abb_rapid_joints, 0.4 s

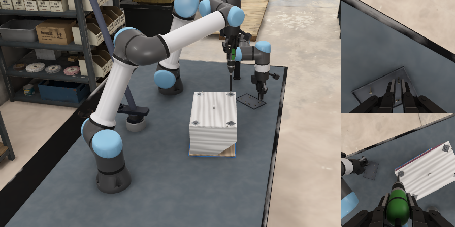R joints 45 29 50 79 90 65, 457 161 370, 0 0 -100, -34 -94 0, 35. L joints -9 18 117 135 88 18, 589 361 51, 2 -4 -100, 45 -89 4, 11. Camera 736 -1582 1143, -28 80 -53, 95 29 -6
T_ROB_R: MoveAbsJ [44.7,29.2,49.6,78.6,90.2,64.8], vmax, fine, tool0;
T_ROB_R: g_MoveTo 34.8;
T_ROB_L: MoveAbsJ [-9.2,18.3,116.6,135.3,87.6,17.8], vmax, fine, tool0;
T_ROB_L: g_MoveTo 10.8;

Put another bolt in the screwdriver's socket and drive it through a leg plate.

T_ROB_R: MoveAbsJ [44.8,29.0,50.0,78.9,90.2,64.8], vmax, fine, tool0;
T_ROB_R: g_MoveTo 25.0;
